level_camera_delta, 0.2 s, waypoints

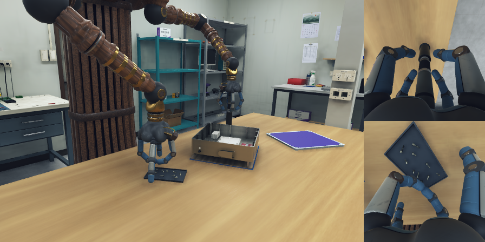R -96 406 892, -1 100 0, -100 -1 4, 0, tips 0 -13 159, 116 0 177, 0 3 156, -115 0 177. L 320 314 1589, 1 100 0, -100 1 -1, 69, tips 0 45 179, 45 0 179, 0 -44 178, -45 0 179. Base. Camera 1198, 0 25 97, 100 -1 0

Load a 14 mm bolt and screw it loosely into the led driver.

R500500500500501500500t500501500i500500500m500499500r500500500 L498505501500500500501t500501500i500500500m500500500r500500500 B500500500
